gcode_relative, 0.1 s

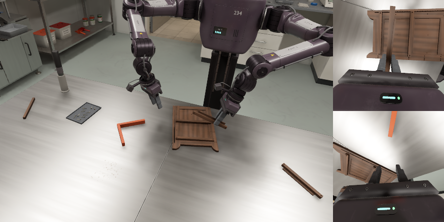R 494 -228 850, -15 27 -95, -59 -80 -13, 42. L 511 60 847, 21 -35 -91, -96 -27 -12, 13. Base. Camera 1338 93 1490, -76 -24 -60, -34 94 4

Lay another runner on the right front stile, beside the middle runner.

T1 G91 G1 X-8.9 Y10.4 Z9.2 A4.6 B-1.7 C7.8 S36.3
T2 G91 G1 X-9.9 Y-19.4 Z5.7 A0.9 B-5.0 C-8.2 S0.0
